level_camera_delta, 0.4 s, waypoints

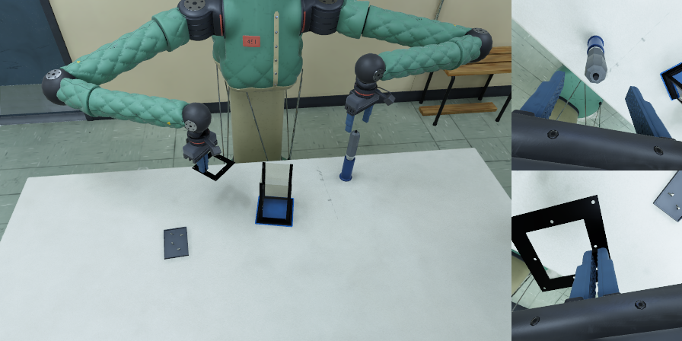R -179 932 921, 0 100 0, -57 0 -82, 5. L 337 850 1045, 0 100 -1, -78 -1 -62, 76. Base. Camera 1114, 0 72 70, 100 1 0

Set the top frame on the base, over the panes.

R639434472499468500495 L501500500 B500500500
